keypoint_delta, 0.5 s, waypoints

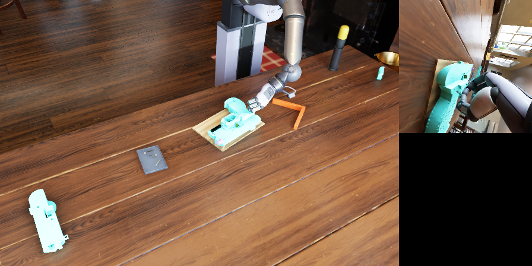R 191 825 1067, -68 68 28, -37 1 -93, 0, tips 15 34 90, 16 44 91, 5 38 53, -8 37 47. Base. Camera 884, 1 67 74, 100 -1 0

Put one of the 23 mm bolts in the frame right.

R500505500501500500501499500t501503498i501497498m500500500r500500500 B500500500
